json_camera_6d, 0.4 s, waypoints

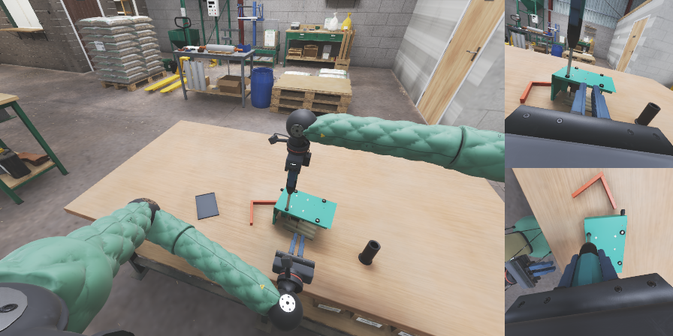R 138 39 726, -1 78 62, 33 -59 74, 34. L 148 227 670, 33 -58 75, 94 20 -26, 11. Base. Camera 770, 0 -78 -63
{"right": {"position": [0.138, 0.039, 0.726], "rotation": [-0.945, -0.211, 0.251, 0.327, -0.586, 0.741], "gripper": 0.034}, "left": {"position": [0.148, 0.227, 0.670], "rotation": [0.000, -0.789, -0.615, 0.944, 0.202, -0.259], "gripper": 0.011}, "base": [0.000, 0.000, 0.000]}

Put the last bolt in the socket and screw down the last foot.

{"right": {"position": [0.137, 0.040, 0.727], "rotation": [-0.945, -0.211, 0.250, 0.327, -0.588, 0.740], "gripper": 0.000}, "left": {"position": [0.148, 0.227, 0.670], "rotation": [0.001, -0.789, -0.614, 0.944, 0.203, -0.258], "gripper": 0.011}, "base": [0.000, 0.000, 0.000]}
